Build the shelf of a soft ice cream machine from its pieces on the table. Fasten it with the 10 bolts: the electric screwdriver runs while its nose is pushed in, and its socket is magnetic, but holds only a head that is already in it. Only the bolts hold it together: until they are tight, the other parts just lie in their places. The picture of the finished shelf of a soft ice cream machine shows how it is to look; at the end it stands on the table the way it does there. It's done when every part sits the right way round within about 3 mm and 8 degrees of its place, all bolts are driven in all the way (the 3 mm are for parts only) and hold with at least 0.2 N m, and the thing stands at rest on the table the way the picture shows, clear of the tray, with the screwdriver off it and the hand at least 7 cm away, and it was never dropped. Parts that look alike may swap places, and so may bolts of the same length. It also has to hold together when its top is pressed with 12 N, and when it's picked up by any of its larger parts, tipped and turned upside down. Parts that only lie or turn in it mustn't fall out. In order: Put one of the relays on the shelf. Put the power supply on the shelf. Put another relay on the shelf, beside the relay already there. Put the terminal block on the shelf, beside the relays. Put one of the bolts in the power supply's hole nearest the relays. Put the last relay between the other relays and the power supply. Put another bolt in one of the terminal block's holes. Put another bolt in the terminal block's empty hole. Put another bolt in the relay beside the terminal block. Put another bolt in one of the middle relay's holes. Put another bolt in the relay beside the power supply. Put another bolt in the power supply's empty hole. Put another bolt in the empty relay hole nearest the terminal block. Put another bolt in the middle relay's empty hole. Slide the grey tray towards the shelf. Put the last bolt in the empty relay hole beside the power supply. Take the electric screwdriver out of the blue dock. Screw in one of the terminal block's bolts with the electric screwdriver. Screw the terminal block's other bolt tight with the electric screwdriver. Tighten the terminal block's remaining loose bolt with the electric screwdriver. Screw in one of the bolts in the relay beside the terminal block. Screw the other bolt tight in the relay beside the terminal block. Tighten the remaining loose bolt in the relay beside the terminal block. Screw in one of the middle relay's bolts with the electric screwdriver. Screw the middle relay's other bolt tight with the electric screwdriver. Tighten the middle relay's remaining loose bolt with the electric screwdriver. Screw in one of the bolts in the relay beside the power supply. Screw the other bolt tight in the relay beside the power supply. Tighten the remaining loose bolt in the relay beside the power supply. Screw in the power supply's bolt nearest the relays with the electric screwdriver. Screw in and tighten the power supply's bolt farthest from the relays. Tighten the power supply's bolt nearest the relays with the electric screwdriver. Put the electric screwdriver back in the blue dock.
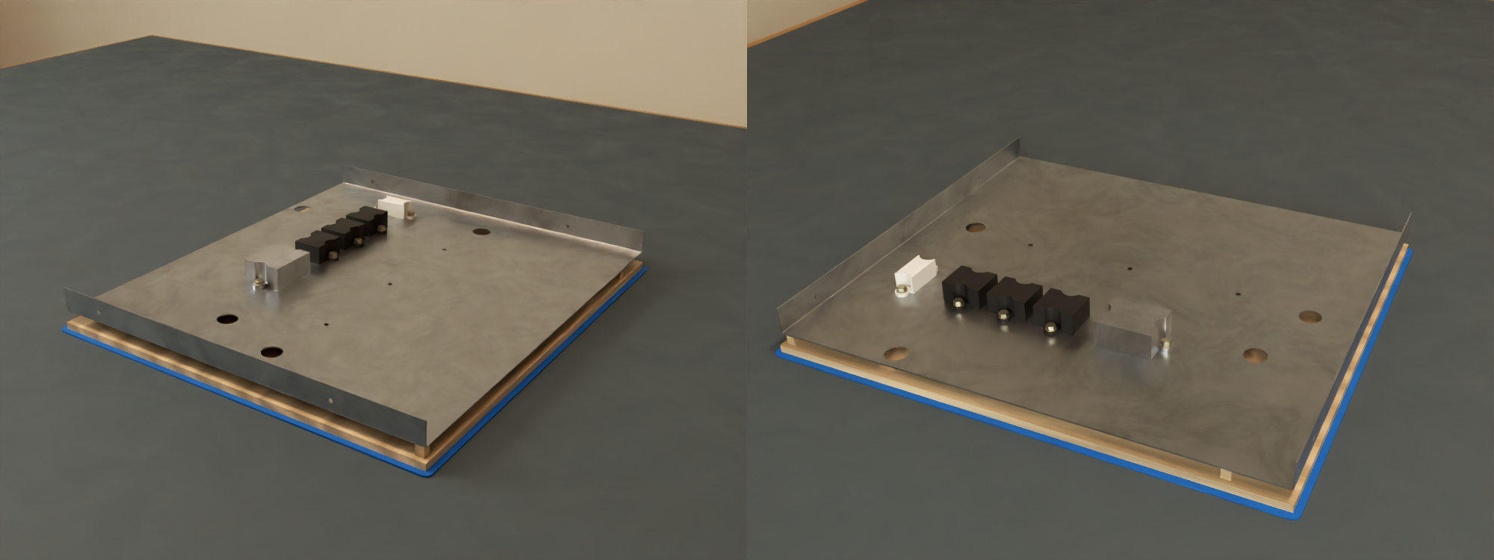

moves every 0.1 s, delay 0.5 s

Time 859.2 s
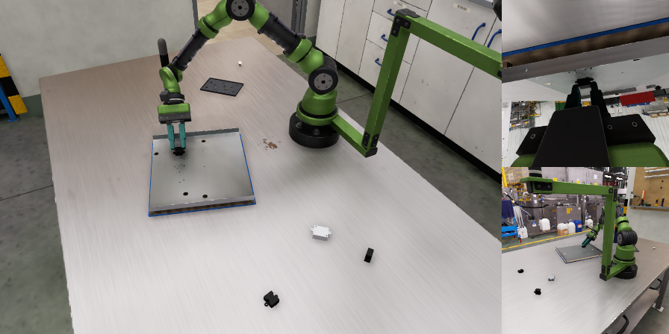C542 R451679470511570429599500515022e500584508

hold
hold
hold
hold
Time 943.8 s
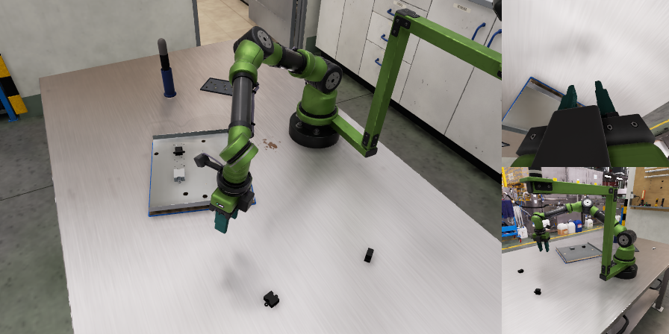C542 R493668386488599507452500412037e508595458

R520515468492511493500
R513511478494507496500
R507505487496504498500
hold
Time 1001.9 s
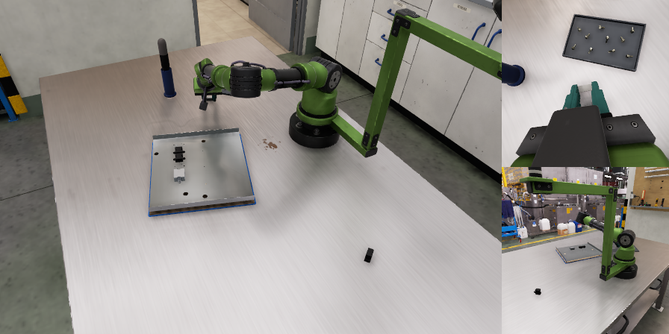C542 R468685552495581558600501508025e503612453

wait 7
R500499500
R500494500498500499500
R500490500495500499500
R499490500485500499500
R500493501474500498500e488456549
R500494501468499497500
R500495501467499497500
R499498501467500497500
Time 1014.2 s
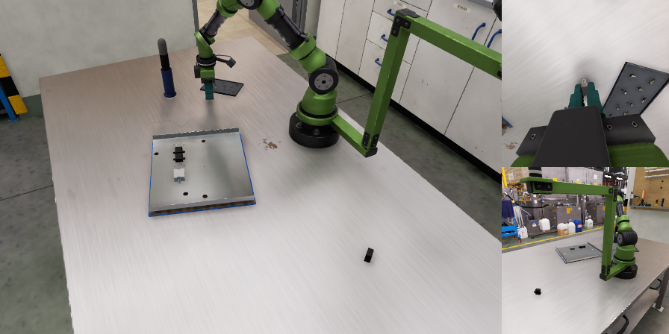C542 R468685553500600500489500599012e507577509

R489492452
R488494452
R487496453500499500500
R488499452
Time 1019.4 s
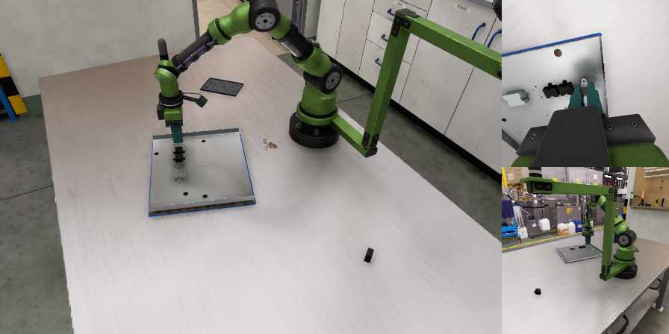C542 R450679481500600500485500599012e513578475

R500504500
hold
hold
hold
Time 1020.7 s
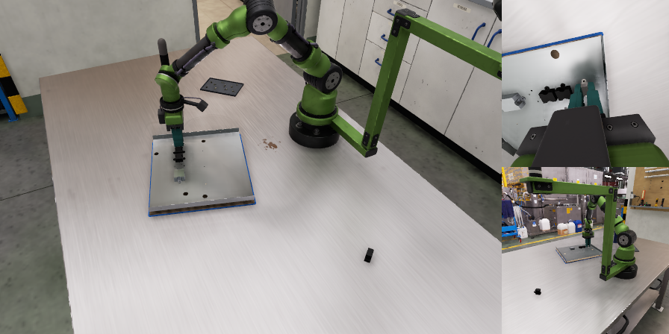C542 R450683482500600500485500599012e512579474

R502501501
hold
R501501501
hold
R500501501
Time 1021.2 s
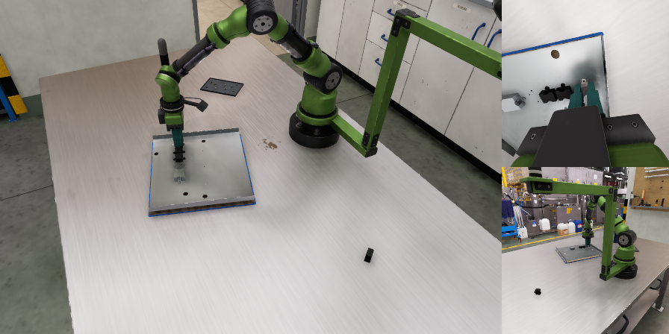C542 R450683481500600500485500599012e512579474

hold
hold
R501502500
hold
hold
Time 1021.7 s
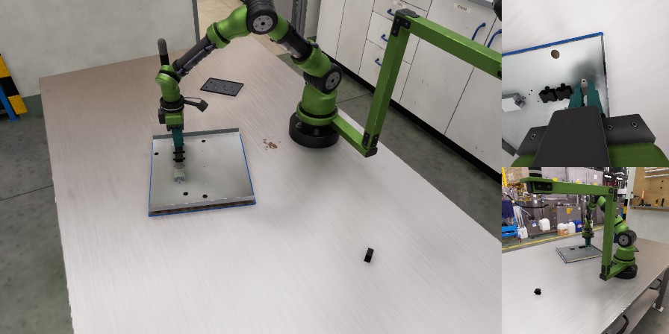C542 R450683481500600500485500599012e512579474

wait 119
R501502500500500499514
R501502500500500499509
hold
R501497500
R501490500500500500500
R502483508500502501500
R505480520500507501500
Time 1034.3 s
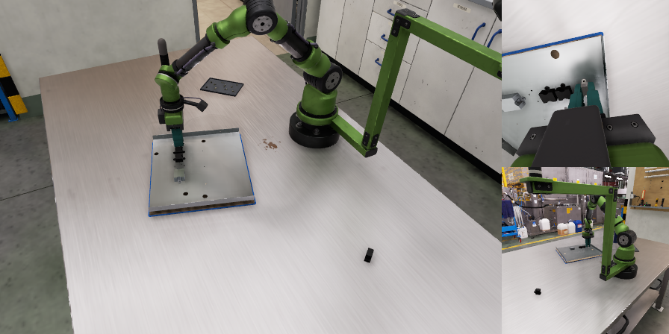C542 R450683481501600500485500599012e512579474

R507480532500511501500e511487510
R510481541500514501540
R511483545500516501540
R511486548500517501540
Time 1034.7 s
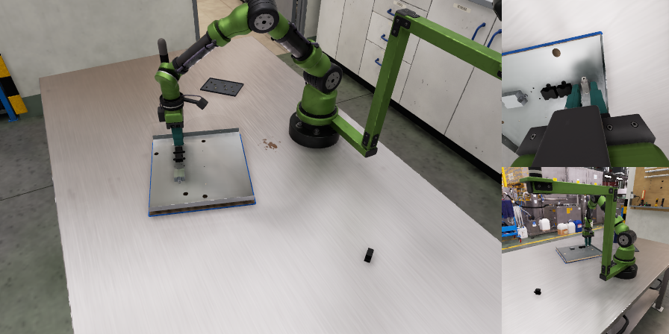C542 R450681481501600500485500599021e512578475

R511490549500517502540
R510492549501517502540
R511494549501517501540
R512495549501517501529
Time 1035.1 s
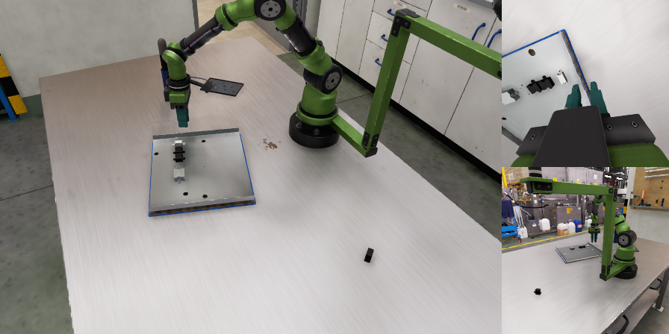C542 R453673494499600500500500600021e517573479

R511497550501517501500
R510498550501517502500
R510500550501517502500
R511503550501517501500e486508513
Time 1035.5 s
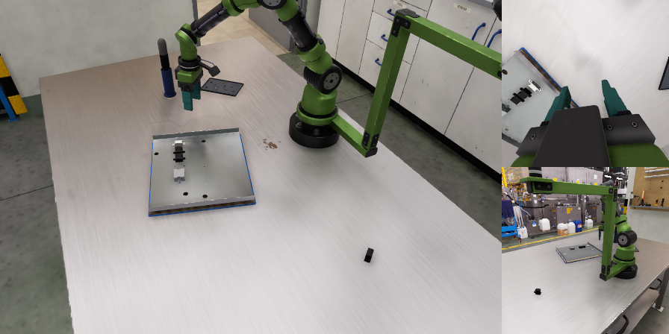C542 R459667518496600501529500596061e520569487

R511505549502517501500
R511506549502517501500
R511509550502517501500
R511512549502517501500
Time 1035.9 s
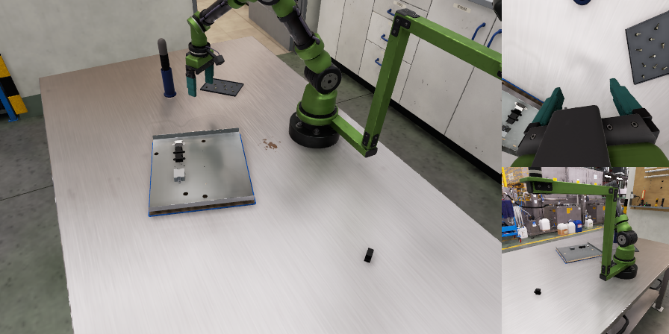C542 R463666537494600503550500587090e518568493

R510514546502516501500
R510515544502514501500
R508514536501512501500
R505510524501508501500
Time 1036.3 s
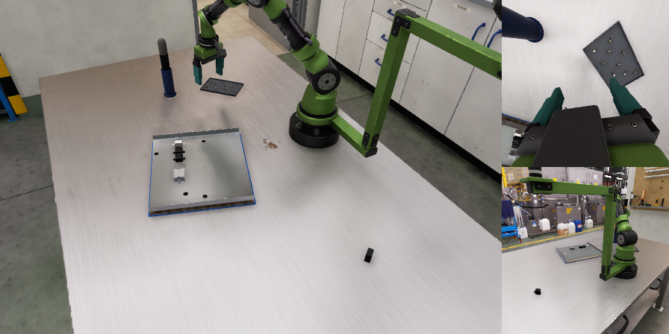C542 R469669561494600507573500569090e512572500

R502505513501504501500
hold
hold
hold
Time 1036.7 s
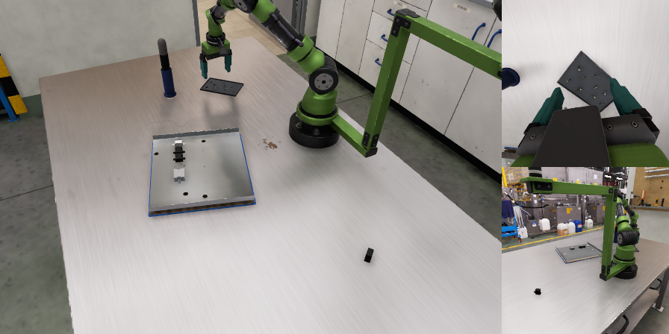C542 R474675581495599510586499550090e505580511

hold
R500500500
hold
hold
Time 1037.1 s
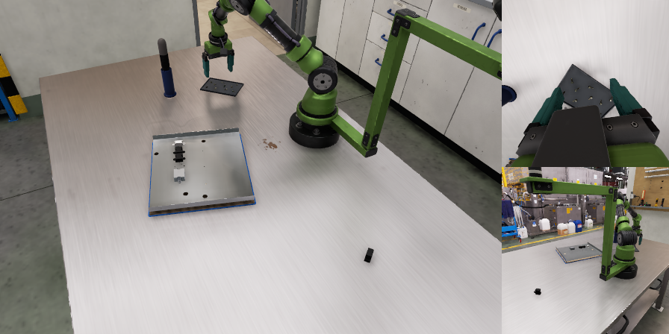C542 R475677586495599511589500545090e503583516

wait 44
R500500500500501500500
R502496498500502500500
R506493496500504500500
R515495490503509501500
R522500485508514503500
R518503487517512505500e508489461
R512503493525508507493
R508503495529505508500
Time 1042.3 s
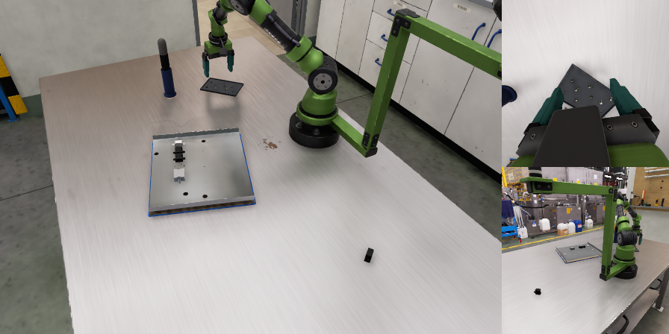C542 R475676585495599511590500544090e503582515

R508502495529505508500
R509500495529505507493
R508499495529505506500e496507483
R506498496524504505493
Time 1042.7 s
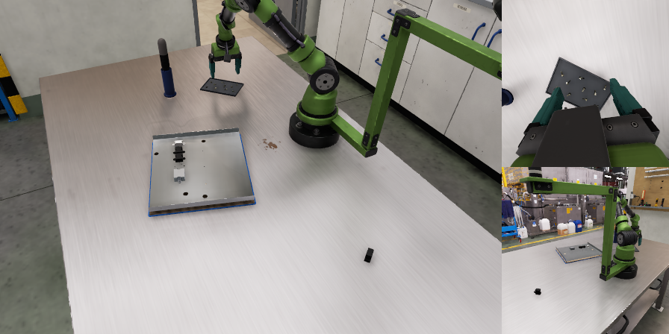C542 R482675581494598521595500531090e506577504

R504499497517502504500
R502499498510501502493
hold
R500500501500500500493
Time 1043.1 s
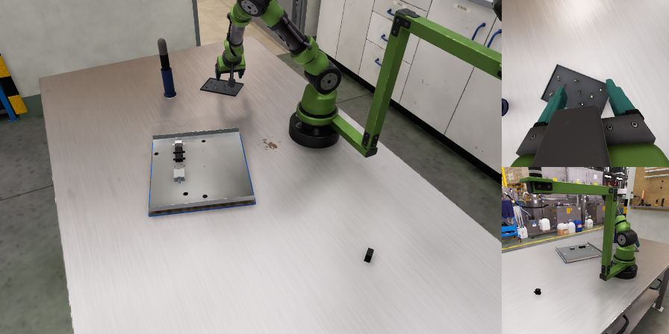C542 R485677578487579559598500522076e510575492

R500500501
R500500500500500500493
hold
R500500500500500500493
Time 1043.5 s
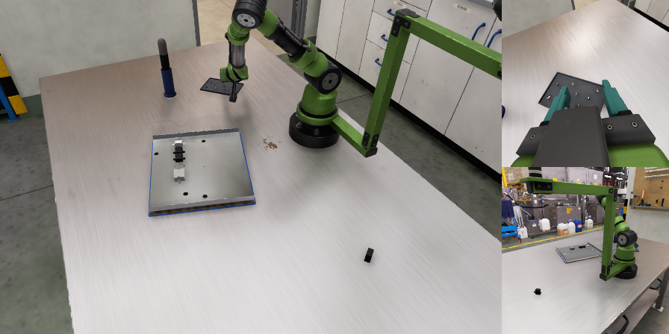C542 R488676576486555582599500517062e505581485

hold
R500500500500500500493
hold
R500500500500500500493
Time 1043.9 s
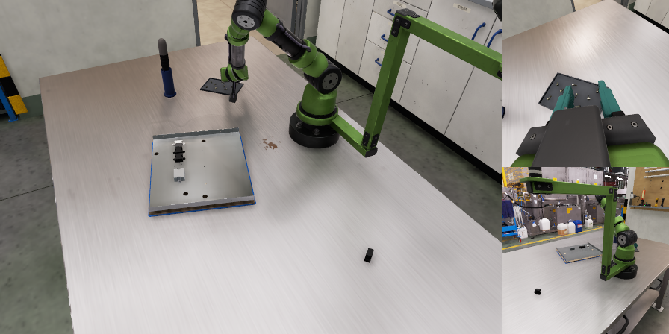C542 R488676576486555582599500517048e505581485

hold
R500500500500500500493
hold
R500500500500500500492
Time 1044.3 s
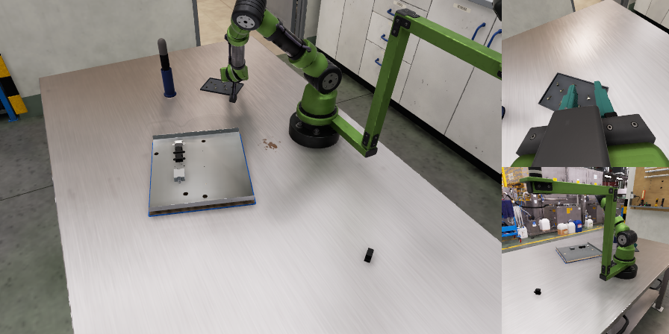C542 R488676576486555582599500517034e505581485

hold
hold
hold
hold
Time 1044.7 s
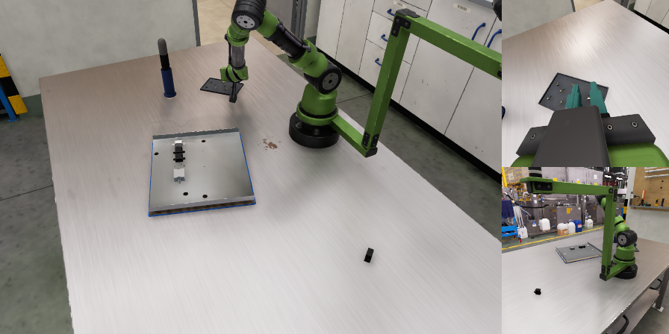C542 R488676576486555582599500517020e505581485

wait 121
R500503500
R500509500
R500513500
R500515500
R500513500
R500509500
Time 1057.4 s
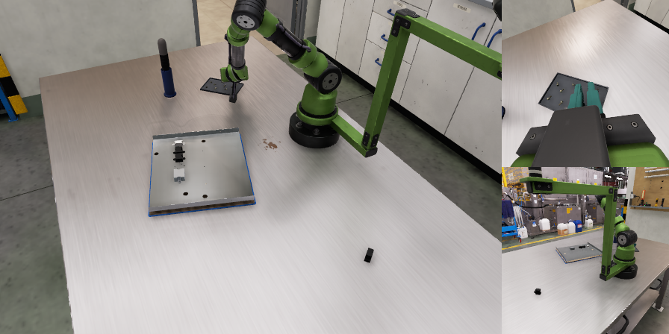C542 R488676576486555582599500517012e505581485

R500506500
hold
hold
hold
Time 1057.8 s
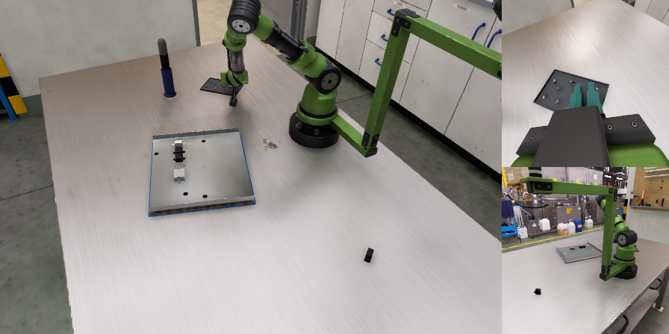C542 R488680576486555582599500517012e501585486

hold
hold
hold
hold
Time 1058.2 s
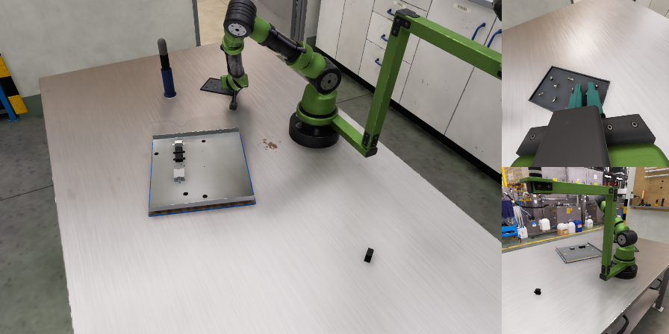C542 R488684576486555582599500517012e500587487

hold
R500499500500500500496
hold
hold
hold
R500500500500500500497
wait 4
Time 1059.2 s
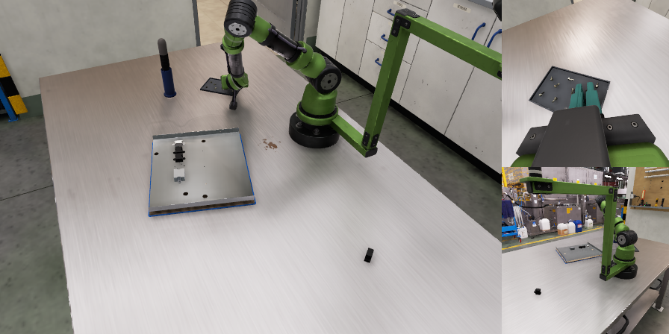C542 R488684576486555582599500517007e500586487

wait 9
R499496499498500500500
R497491496496500499500
R495491492491500498500
R494493488486500497500
R493495486483500497500
R489495483482500497500e500516462
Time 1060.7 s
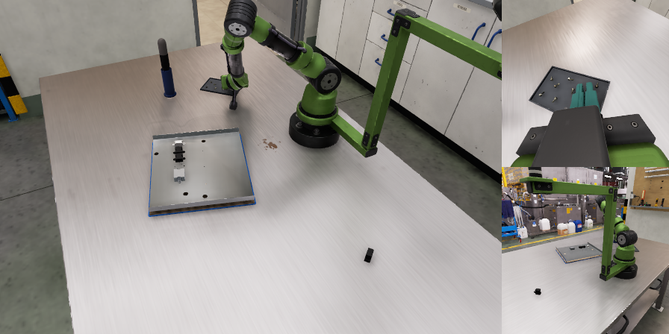C542 R488683576486555582599500517006e500586487

R486494480481500497500
R488492478479500497500
R486492473477500496500
R481492464476501495500
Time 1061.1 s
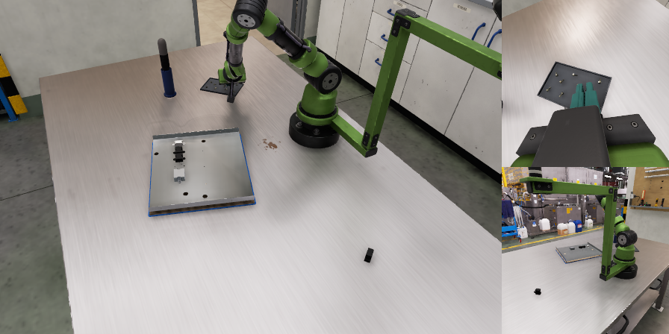C542 R486680572488568572599500517006e506580485

R477493457477501496500
R477494453480501497500
R478494451485500497504
R480494451488500498500
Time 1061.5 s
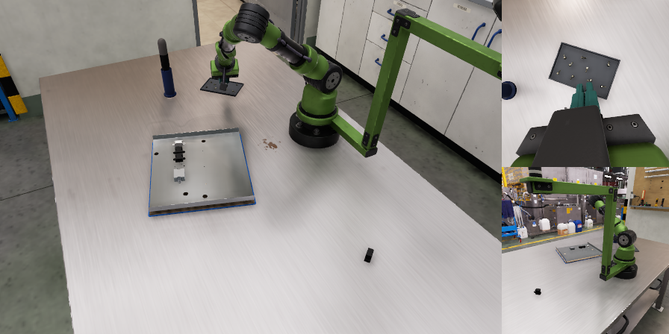C542 R480677563491587549599501517006e506585473

R483496451491500499500
R485497450493500499500
R488498450494500499500
R491499450495501499500
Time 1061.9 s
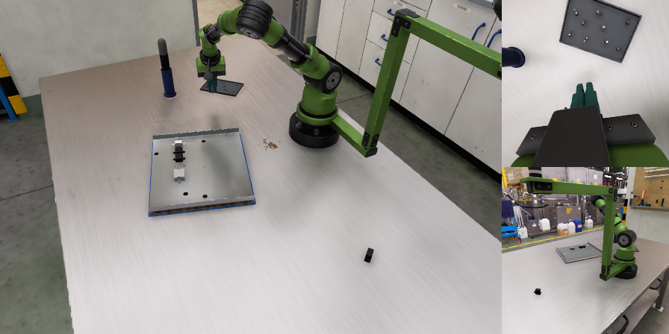C542 R471673545497598521599500516006e508583474

R493499449496501499500
R496500449497500499500
R499501450496500500500e516503481
R500501449495500500500
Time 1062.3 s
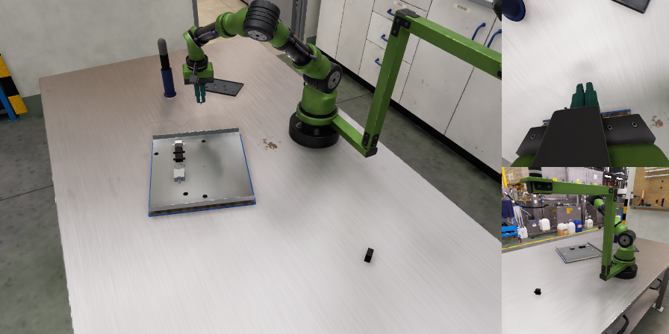C542 R463671524498600509599500516006e512582469

R499502449495500499500
R498503448493500499500
R496504448490500498500
R493506449487500498500
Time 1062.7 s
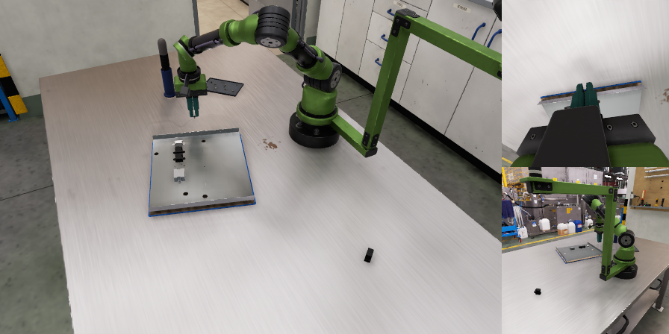C542 R461671504500600504599500515006e518582461

R490509450483500497500
R488510452480500497500e482509505
R489510461482500498500
R494511478489501499500
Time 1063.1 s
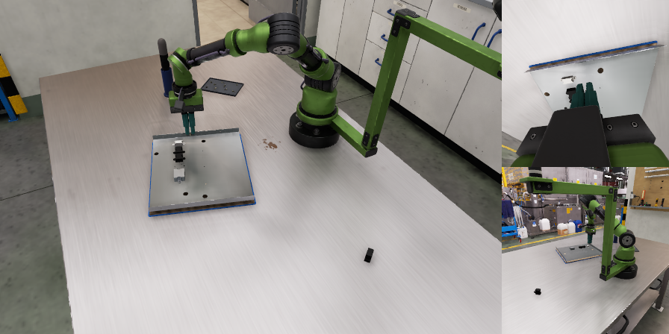C542 R460672482500600496599500515006e524584454

R497509492495501500500
R499505498498500500500
hold
hold
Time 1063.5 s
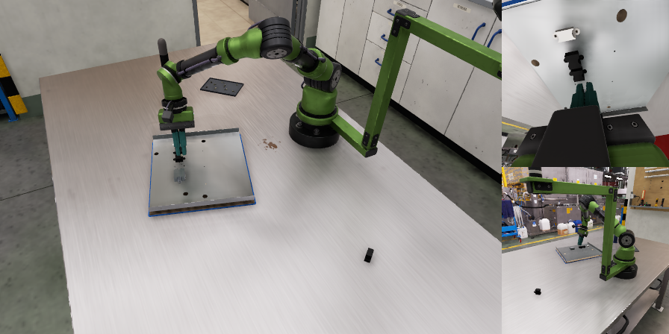C542 R455676458505595469599500515006e520586455

hold
hold
hold
hold
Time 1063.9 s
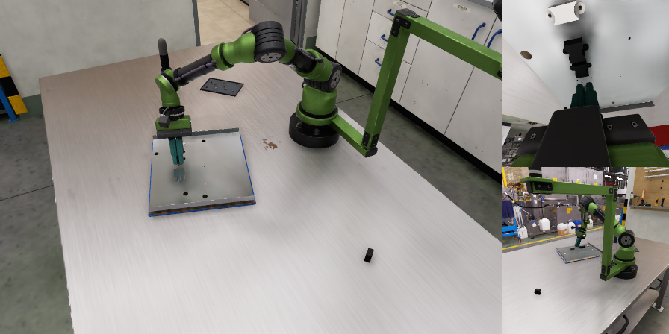C542 R454679454505592462599500515006e516589456

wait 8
R500501500
R500503497501500500500
R501505494502500500500
R501506495502500500500
R500506497502500500500
R500505498502500500500
R500504499502500500500
R500502500
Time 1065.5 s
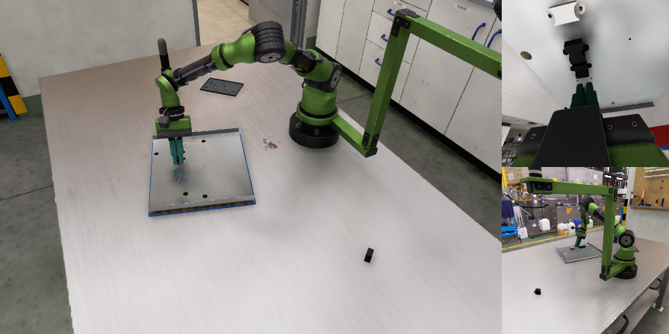C542 R454679454505593463599500515006e516589455

R500502500
hold
hold
hold
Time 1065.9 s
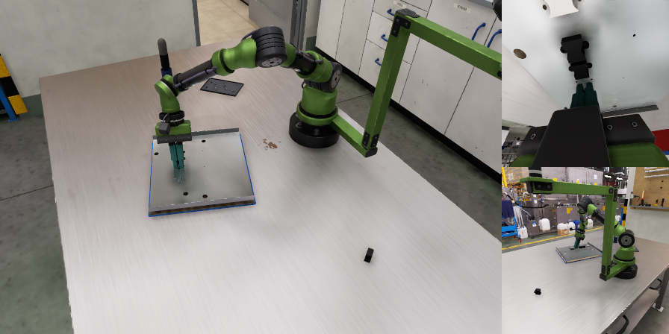C542 R454682452506594465599500515006e517591453

hold
hold
hold
R500501501
hold
R500501500
hold
R500502500
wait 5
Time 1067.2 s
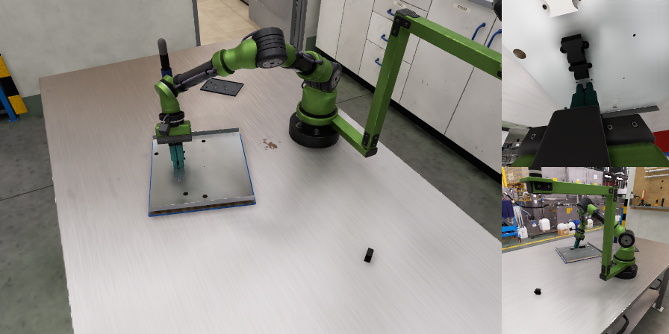C542 R454682452505594466599499515006e517591453

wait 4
R500501499
hold
R501501499
hold
R501501500
R501501501
hold
R500501501
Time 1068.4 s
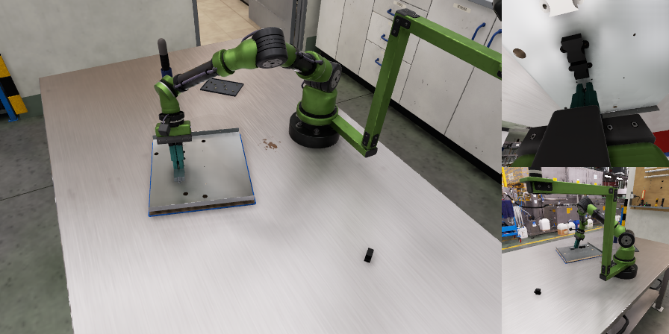C542 R454682452505594467599500515006e517591453

R499501501
R498500500
hold
R500499499
hold
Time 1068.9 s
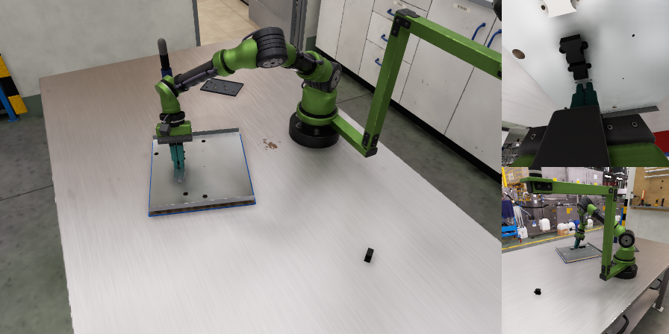C542 R454682452505594467599500515006e517591453

R501501499
hold
hold
R500501499
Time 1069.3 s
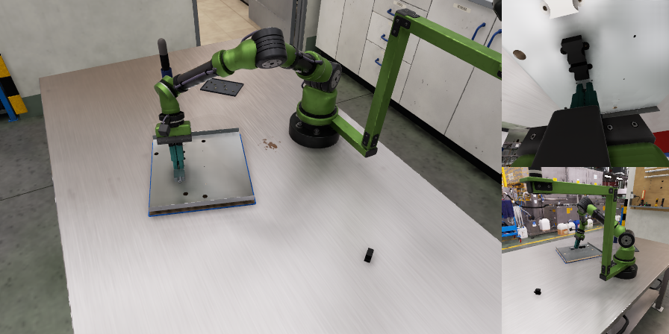C542 R454683452506594467599499515006e516591453

hold
hold
hold
hold
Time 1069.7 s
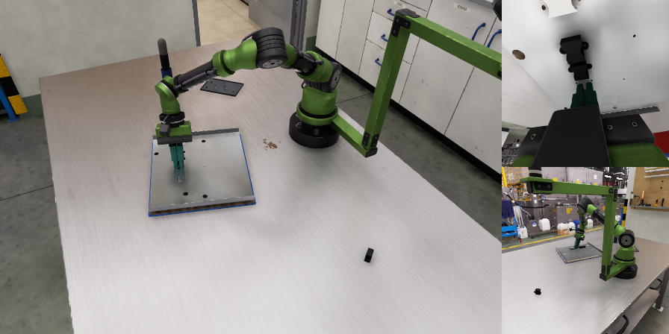C542 R454683452505594467599500515005e517591453

hold
hold
hold
hold
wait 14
